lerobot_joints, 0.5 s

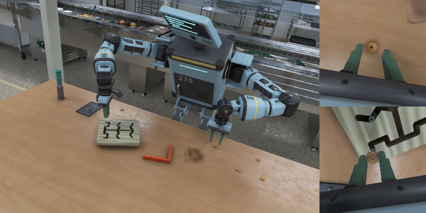R joints 139 47 -123 87 -72 70 -77, 571 -323 95, -1 6 -100, 94 34 2, 23. L joints 111 60 -95 128 78 -83 69, 397 253 43, 0 0 -100, 0 -100 0, 38. Torso joints 360. Base. Camera 1534 363 838, -81 -32 -50, -42 90 11
{"right_j1.pos": 138.5, "right_j2.pos": 46.7, "right_j3.pos": -122.9, "right_j4.pos": 86.6, "right_j5.pos": -72.4, "right_j6.pos": 70.0, "right_j7.pos": -76.8, "right_grip.pos": 21, "left_j1.pos": 110.8, "left_j2.pos": 60.3, "left_j3.pos": -94.7, "left_j4.pos": 128.4, "left_j5.pos": 78.0, "left_j6.pos": -82.8, "left_j7.pos": 69.1, "left_grip.pos": 34, "t1.pos": 359.7, "forward.pos": 0.0, "left.pos": 0.0, "turn_left.pos": 0.0}

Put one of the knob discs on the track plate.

{"right_j1.pos": 136.1, "right_j2.pos": 44.9, "right_j3.pos": -124.3, "right_j4.pos": 86.1, "right_j5.pos": -76.3, "right_j6.pos": 68.3, "right_j7.pos": -74.8, "right_grip.pos": 13, "left_j1.pos": 109.8, "left_j2.pos": 60.4, "left_j3.pos": -95.1, "left_j4.pos": 128.2, "left_j5.pos": 76.8, "left_j6.pos": -81.9, "left_j7.pos": 68.9, "left_grip.pos": 34, "t1.pos": 360.3, "forward.pos": 0.0, "left.pos": 0.0, "turn_left.pos": 0.0}
